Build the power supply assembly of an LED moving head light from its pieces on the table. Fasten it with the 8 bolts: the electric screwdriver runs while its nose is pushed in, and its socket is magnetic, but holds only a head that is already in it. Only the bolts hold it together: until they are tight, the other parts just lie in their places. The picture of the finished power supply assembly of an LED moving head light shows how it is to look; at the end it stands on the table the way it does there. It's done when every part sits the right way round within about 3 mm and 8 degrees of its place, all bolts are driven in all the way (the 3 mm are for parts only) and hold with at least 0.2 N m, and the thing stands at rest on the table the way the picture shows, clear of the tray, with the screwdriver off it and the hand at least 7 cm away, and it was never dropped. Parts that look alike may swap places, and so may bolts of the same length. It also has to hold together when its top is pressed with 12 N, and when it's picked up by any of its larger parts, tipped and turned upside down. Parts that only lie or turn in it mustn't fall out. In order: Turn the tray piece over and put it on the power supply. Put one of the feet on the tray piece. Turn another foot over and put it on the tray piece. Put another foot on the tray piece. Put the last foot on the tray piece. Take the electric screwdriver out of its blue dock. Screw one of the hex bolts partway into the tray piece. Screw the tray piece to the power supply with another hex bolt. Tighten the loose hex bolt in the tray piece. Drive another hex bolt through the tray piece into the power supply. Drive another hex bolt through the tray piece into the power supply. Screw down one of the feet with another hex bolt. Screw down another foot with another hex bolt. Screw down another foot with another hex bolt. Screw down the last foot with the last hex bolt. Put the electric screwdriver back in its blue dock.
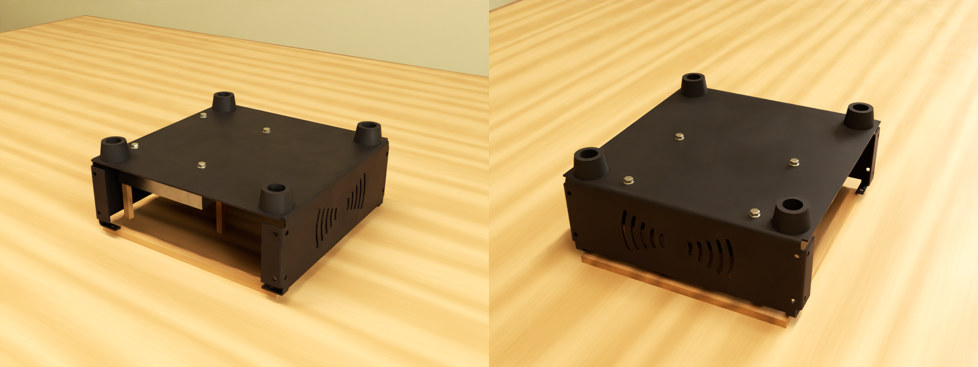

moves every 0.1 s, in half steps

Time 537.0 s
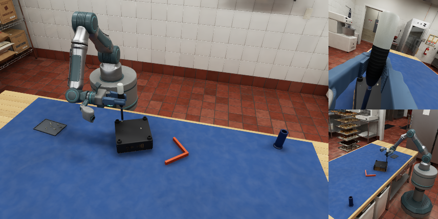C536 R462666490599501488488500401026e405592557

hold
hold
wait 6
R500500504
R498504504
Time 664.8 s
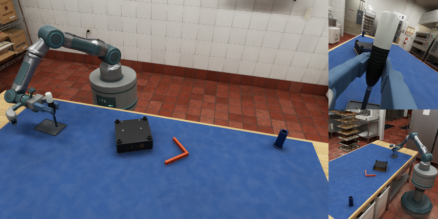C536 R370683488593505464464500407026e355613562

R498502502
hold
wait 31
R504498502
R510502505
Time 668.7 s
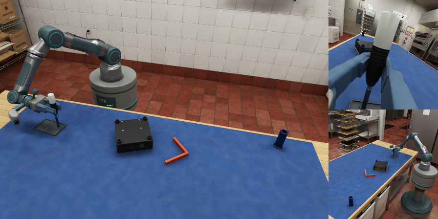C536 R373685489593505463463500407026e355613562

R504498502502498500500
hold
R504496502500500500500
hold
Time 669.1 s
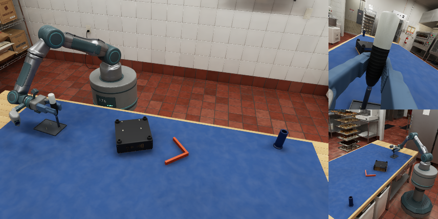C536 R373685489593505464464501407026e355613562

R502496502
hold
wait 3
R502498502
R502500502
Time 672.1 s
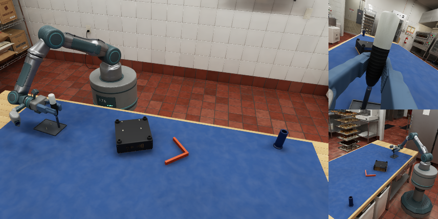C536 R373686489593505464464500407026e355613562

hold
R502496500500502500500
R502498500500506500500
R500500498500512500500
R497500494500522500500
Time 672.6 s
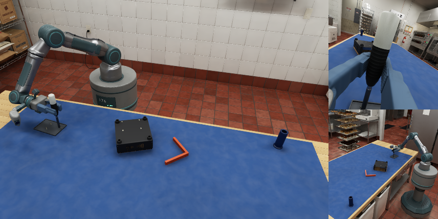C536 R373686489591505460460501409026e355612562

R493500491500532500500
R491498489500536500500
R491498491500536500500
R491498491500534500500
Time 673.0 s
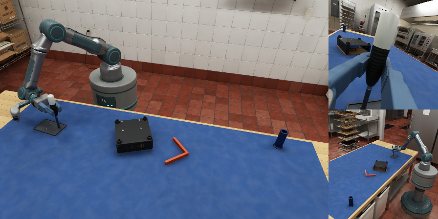C536 R371686487579505438438501421026e357606567

R491498491500536500500
R491498491500536502500
R493498493500536502500
R491496493500534500500
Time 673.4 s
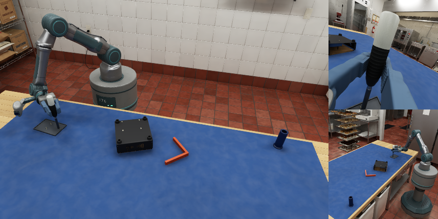C536 R368686485559505420420500441026e360599570

R490496495500534500500
R492498495500530500500
R496498498500522500500
R498496500
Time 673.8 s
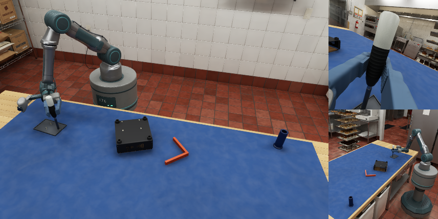C536 R366686483541505409409500459026e364596571

hold
R502496502498500500500
hold
hold
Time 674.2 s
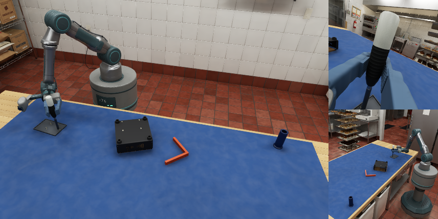C536 R366686483540505408408500460026e364596571

hold
hold
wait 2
R502488502
R504476502500498502500
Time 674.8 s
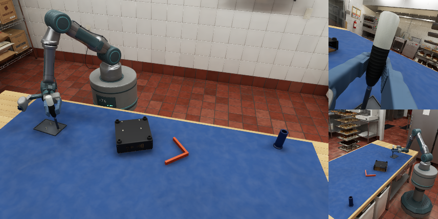C536 R366685483540504408408500460026e364595571

R518478504499486510500
R534488505500474522500
R543500508497464530500
R549504515495456534500
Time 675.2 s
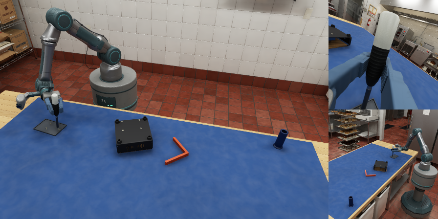C536 R372683484554510416417487445026e366593573

R550506523494454536500
R547506529492454535500
R541510534493454533500
R534514538491452533500
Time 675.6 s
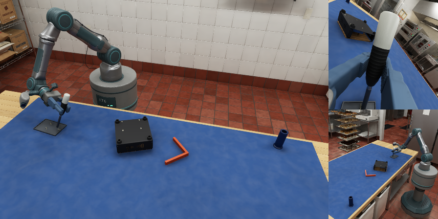C536 R381686490575524438447466423026e367593572

R532518541489452533500
R530520543489452533500
R521520546489452531500
R513520550489452529500
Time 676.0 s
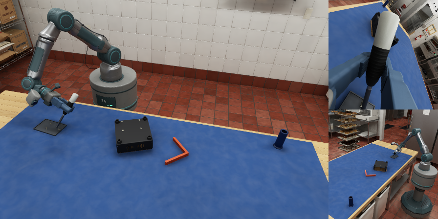C536 R386691499585539464487450414026e369593571

R507522551487452529500
R503524551487450529500
R495524550487450529500
R489526549487450527500
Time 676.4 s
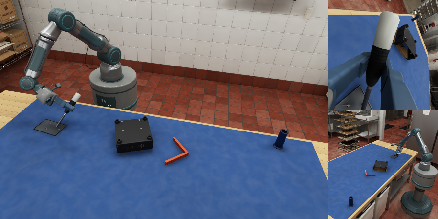C536 R386697511582557494533444424026e371592569

R481526546487450527500
R474524544487448525500
R468522539487448525500
R464520537487448525500
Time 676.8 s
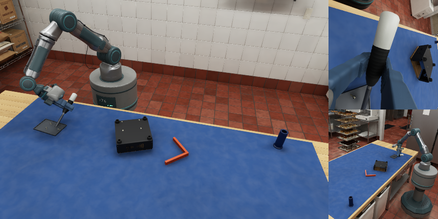C536 R380703519568572516568447450026e373592568

R459520532488448523500
R455518526490446523500
R452516521490446523500
R448510517490446523500
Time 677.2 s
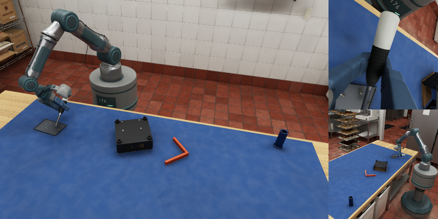C536 R371707524548582531587456481026e376592566

R447506511492446521500
R447504505494446521500
R446502497494446521500
R443498490494444521500
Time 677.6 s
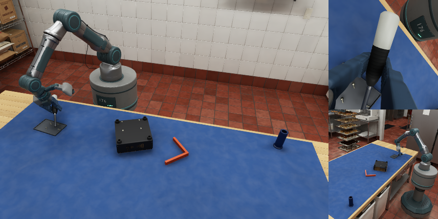C536 R357708525517590541592471525026e380592565

R443494484496444522500
R446492478498444522500
R450490473498444522500
R455488469500446520500
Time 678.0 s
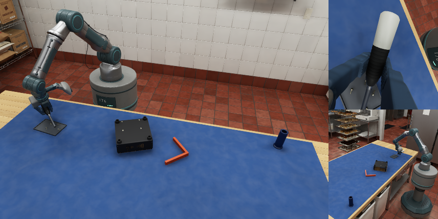C536 R346707520490591541580483557026e384591563

R459484466502446522500
R464482462502446522500
R472478459502446522500
R478476460504450520500
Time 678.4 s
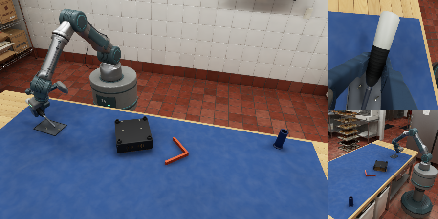C536 R337703511458585531549492587026e389591562

R487486469504464517500
R494500479501478510500
R499504492499490506500
R500500498500496502500
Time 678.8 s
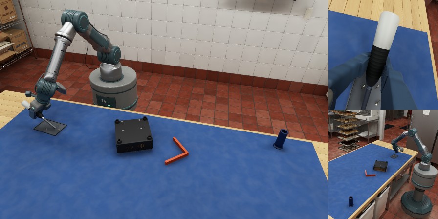C536 R336703507449582526537494593026e392591561

hold
hold
hold
hold
hold
R502496502
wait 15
R504496500500498500500
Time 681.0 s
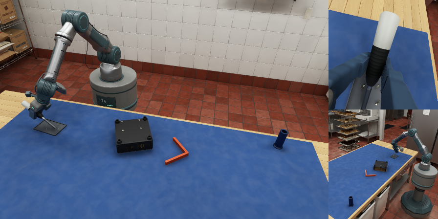C536 R336703507449582526537494593026e392591560

R504496498500494500500
R506496497498492502500
R507498495498494502500
R507498495500494500500
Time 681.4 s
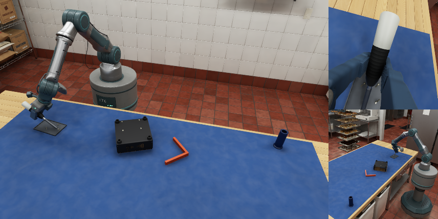C536 R337704506447582523532494595026e393590561

R502500498
hold
R500498502
R502498502
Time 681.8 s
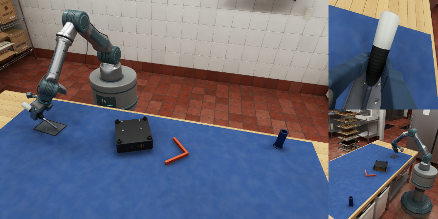C536 R337704505447582523531494595026e393591560

R502500502
hold
R502500500
R502500500
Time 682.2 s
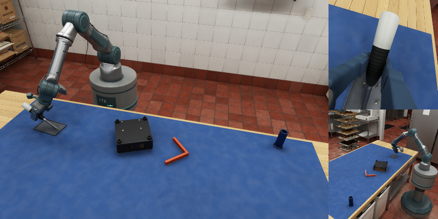C536 R337705505447582523531494595026e393591560

R500500500
R500496502
hold
hold
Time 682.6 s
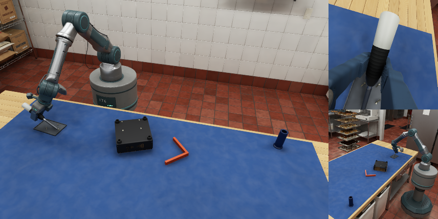C536 R337705505447582523531494595026e392591560

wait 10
R504496502
R508496501500502502500
R510496501
R508498501
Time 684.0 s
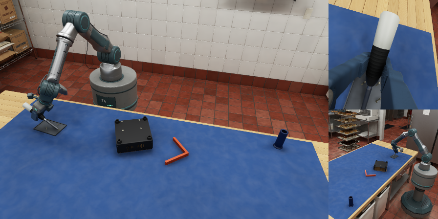C536 R338705505447582523532494595026e393591560

R506498501
R506498501
R506498501
R506498501
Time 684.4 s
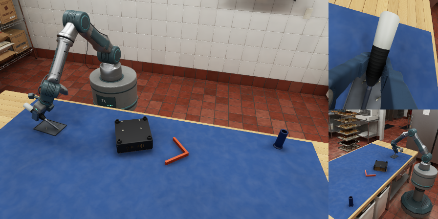C536 R339705505447582523532494595026e393591560

R508498499
hold
hold
hold
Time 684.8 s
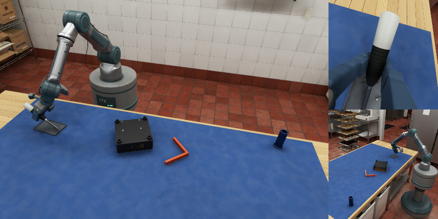C536 R339705505447582523532494595026e394591560

hold
hold
hold
hold
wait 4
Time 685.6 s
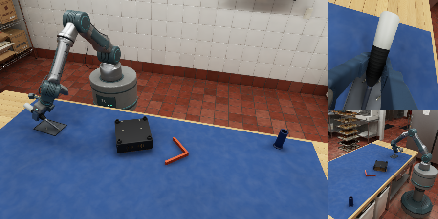C536 R339705505447581523532494595026e394591560

R502502500499498494500
R498510502495498487500
R498516502494500481500
R498518504494500479500
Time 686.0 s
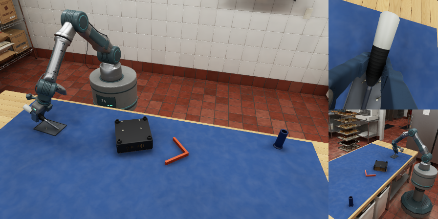C536 R338708505455587521531493595026e391591561

R500520502494500477500
R500522502492500477500
R500520500494500481500
R502516500496500483500
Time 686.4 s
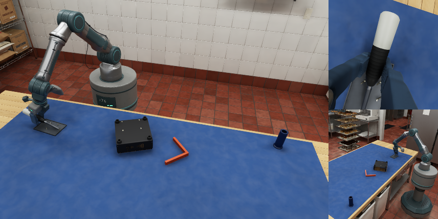C536 R337713506469594517530492595026e386592562

R502510500495500489500
R504502500496500496500
R498494502
R492492503
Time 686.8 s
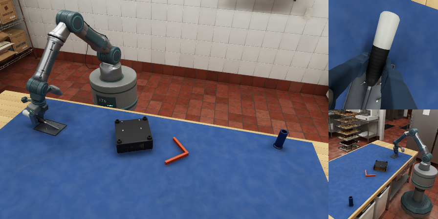C536 R337714506473595516530493595026e384592562

R483490506
R479490508
R483492506
hold
